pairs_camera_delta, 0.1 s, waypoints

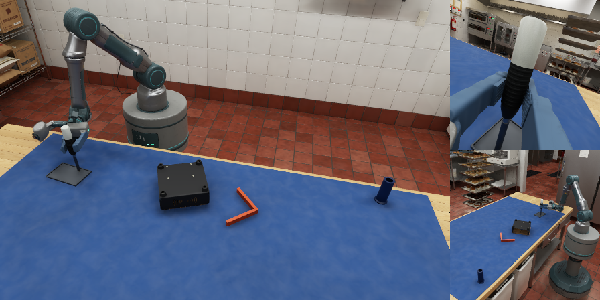R -606 -6 1232, 13 62 -77, -99 5 -13, 26. Base. Camera 884, 3 -81 -59

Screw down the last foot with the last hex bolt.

position x=+0 y=+1 z=+0 rotation rx=+0.1 ry=+0.1 rz=+0.0 grip=-26 | base forward=+0 left=+0 turn_left=+0.0
